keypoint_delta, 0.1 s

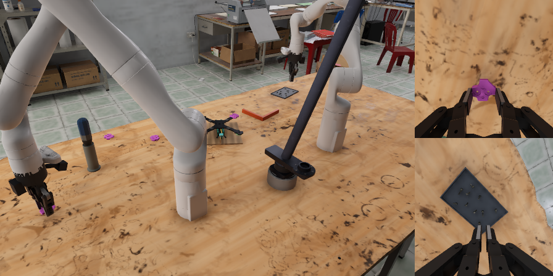R 479 584 1637, -1 100 0, 0 0 100, 7. L -482 622 649, 0 100 1, 79 0 -62, 41. Camera 1433, 0 52 86, 100 0 0

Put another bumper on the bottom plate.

R500500500500500496500500505 L521474504496499509510500494
